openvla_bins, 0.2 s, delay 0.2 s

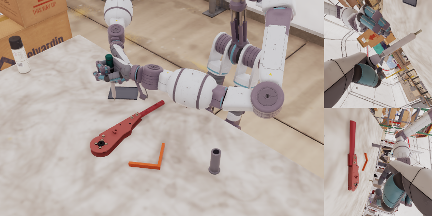R -226 -119 1680, -50 80 -33, 83 32 -47, 6, tips 24 40 133, 26 77 135, 9 55 92. L -284 -144 1522, -96 18 -22, 29 67 -68, 0, tips 47 -77 128, 30 -52 80, 7 -50 80. Base. Camera 1970, -3 -75 -66

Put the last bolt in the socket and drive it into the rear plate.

127 129 129 134 138 130 12 128 128 128 128 128 128 128 128 128 131 141 129 128 128 128 0 128 128 128 129 128 128 128 128 128 128 128 128
